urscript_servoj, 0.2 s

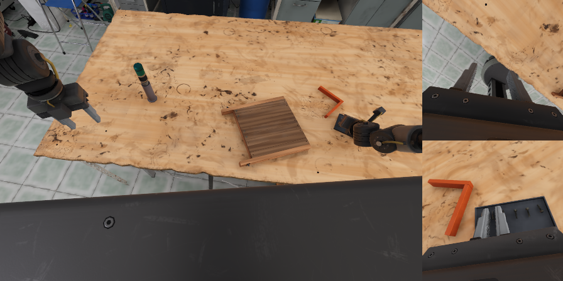R joints 58 65 -123 77 13 -37 -56, 514 -659 26, 66 -42 -62, -54 -84 0, 12. L joints 104 55 -106 126 -82 4 -4, 419 350 269, 0 0 -100, 26 -96 0, 60. Torso joints 809. Base. Camera 112 -4 723, 44 -3 -90, -6 -100 0
servoj([1.0121, 1.1275, -2.1391, 1.3417, 0.2322, -0.6523, -0.9833]) # right
rq_move(227) # right
servoj([1.8187, 0.9606, -1.8486, 2.2045, -1.4317, 0.0683, -0.0769]) # left
rq_move(116) # left
set_torso([0.809])
set_base([0.000, 0.000, 0.0000])

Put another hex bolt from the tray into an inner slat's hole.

servoj([0.9967, 1.1150, -2.1370, 1.3189, 0.2401, -0.6465, -0.9698]) # right
set_base([0.000, 0.000, -0.0002])
